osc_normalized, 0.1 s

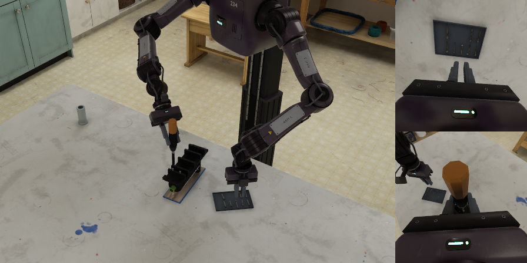R 529 166 264, 20 74 -65, 97 -26 0, 28. L 389 392 85, 0 -1 -100, -87 49 0, 12. Base. Camera 1302 1258 1332, -50 -62 -61, -78 62 1

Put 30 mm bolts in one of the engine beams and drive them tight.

[0.001, -0.001, -0.018, 0.000, 0.000, 0.000, 0.99, 0.000, 0.000, 0.000, 0.000, 0.000, 0.000, 0.78, 0.000, 0.000, 0.000]
